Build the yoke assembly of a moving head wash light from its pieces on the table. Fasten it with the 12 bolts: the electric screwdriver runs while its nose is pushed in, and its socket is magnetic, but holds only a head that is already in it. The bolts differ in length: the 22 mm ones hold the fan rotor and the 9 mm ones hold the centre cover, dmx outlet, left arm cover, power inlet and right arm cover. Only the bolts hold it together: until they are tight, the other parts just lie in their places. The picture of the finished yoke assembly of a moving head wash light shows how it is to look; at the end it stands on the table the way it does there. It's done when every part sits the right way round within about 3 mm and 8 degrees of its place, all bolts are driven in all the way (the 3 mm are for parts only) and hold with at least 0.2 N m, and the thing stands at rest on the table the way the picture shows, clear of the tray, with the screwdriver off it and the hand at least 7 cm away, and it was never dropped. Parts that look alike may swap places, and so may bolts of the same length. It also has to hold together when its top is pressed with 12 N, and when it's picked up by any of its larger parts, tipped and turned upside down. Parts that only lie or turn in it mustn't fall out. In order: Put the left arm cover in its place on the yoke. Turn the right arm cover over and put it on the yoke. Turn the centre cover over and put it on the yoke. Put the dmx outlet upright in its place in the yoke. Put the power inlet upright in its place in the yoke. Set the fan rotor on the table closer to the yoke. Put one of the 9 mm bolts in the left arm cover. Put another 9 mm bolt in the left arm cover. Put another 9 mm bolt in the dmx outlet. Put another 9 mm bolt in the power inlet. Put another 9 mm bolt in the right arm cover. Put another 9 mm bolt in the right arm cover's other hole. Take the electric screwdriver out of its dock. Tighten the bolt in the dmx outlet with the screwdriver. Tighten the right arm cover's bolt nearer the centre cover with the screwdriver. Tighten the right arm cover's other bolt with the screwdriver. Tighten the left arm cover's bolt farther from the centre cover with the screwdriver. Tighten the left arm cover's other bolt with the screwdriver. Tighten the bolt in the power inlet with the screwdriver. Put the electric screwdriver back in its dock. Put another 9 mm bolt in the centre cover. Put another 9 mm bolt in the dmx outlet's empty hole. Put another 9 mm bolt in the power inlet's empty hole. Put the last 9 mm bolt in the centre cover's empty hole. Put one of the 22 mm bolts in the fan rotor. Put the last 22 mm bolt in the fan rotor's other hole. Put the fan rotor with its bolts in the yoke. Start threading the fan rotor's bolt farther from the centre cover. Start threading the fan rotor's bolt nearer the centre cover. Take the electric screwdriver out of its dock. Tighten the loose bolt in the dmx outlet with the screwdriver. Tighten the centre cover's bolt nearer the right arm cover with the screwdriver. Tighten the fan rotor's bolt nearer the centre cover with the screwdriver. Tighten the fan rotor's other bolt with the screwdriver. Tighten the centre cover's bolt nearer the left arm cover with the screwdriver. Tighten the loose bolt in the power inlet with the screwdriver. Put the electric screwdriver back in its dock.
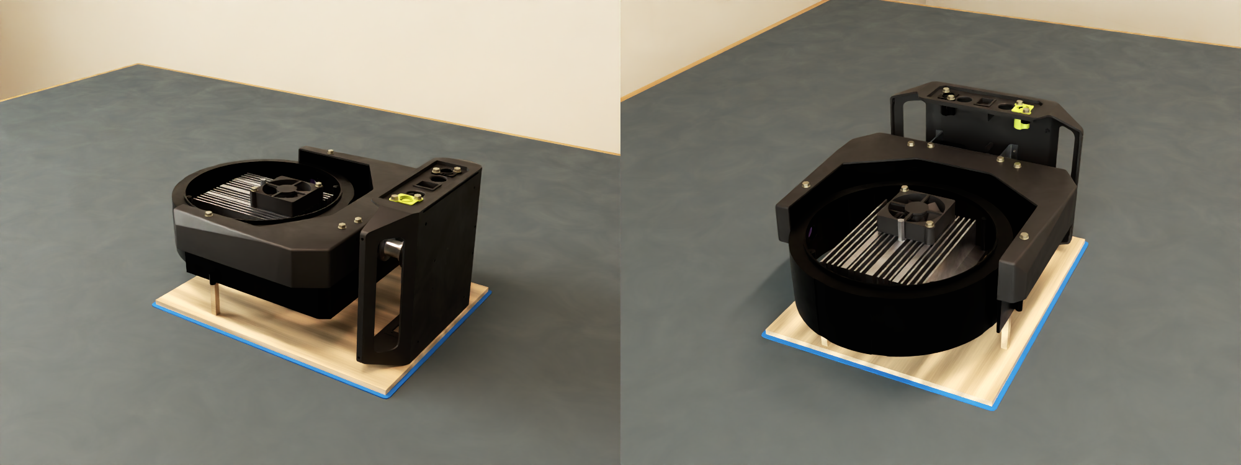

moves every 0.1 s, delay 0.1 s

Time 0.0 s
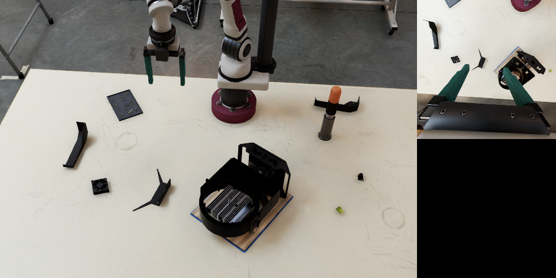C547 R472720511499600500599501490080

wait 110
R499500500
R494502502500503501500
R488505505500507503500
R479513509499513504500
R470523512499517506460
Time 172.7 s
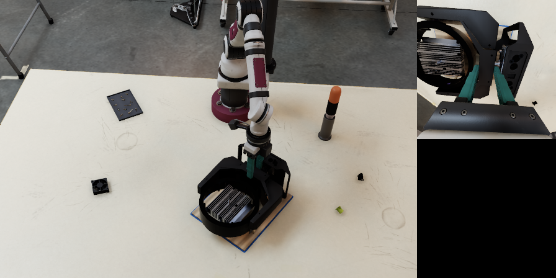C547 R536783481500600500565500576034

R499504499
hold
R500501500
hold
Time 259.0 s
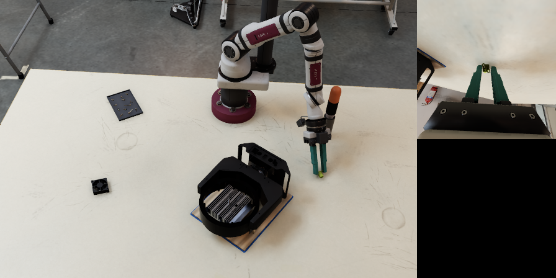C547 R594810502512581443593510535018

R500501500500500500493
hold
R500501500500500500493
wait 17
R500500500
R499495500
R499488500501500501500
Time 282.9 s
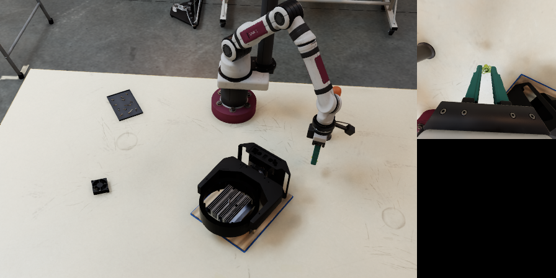C547 R585797503498600501464500407020

R469459486499515505500
R470459487499515506500
R469460486499515506500
R467463483499515505500
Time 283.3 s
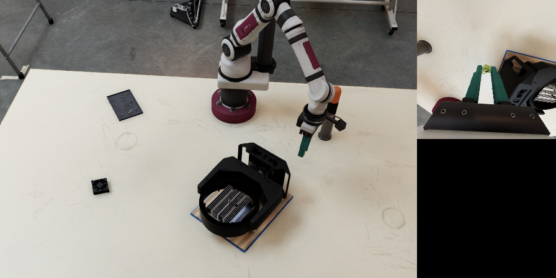C547 R572779497492600500445496417020

R466469481498515505500
R464481477498515505500
R465494475499514505500
R474506481499509504500
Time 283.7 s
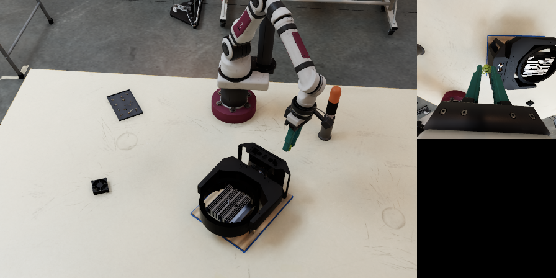C547 R558766489486599501428491431020

R485513488499505503500
R493515495
R498512499
R500507500
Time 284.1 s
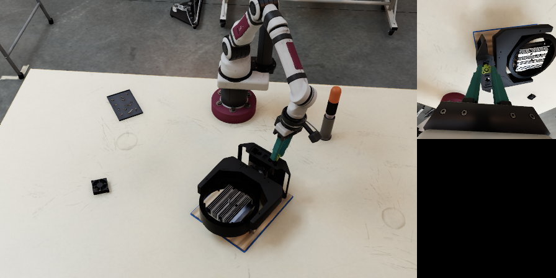C547 R550770483483598502422487438020

hold
hold
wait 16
R500502500
R500503500
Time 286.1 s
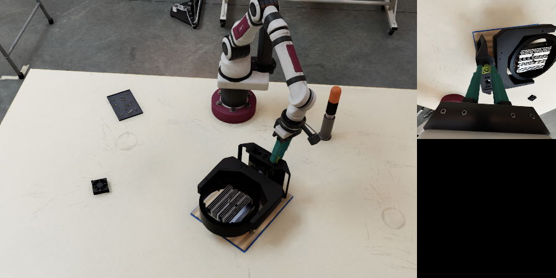C547 R550772483483598501423487438020

R500503501
R500502501
R501501500
hold
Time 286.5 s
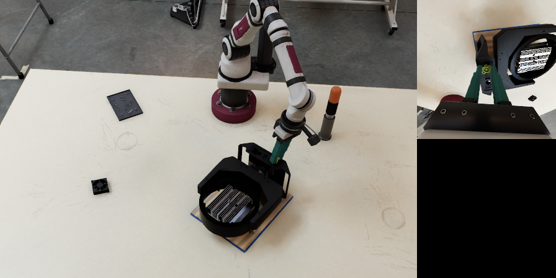C547 R550773484483598501423487438020

R501502500
hold
R501501499
R501502499500500499500
R500502499500500498500
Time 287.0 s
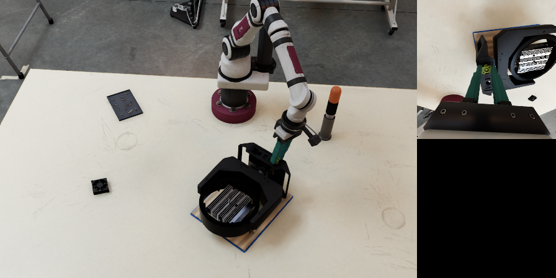C547 R551773483483598502423487438020

R500501499499500496500
R500500500499500494500
R499500500499500494500
R499500500500500495500
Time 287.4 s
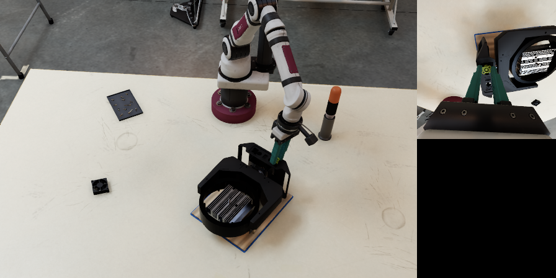C547 R551774483488599501422491438020

R499500500501500496500
hold
hold
R499500500500500500500
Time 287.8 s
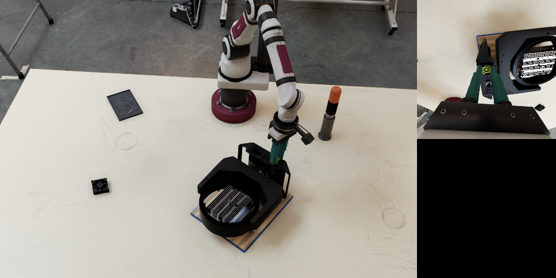C547 R550774483494600501422497438020

hold
hold
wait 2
R499500500500500500500
R499500500500500499500
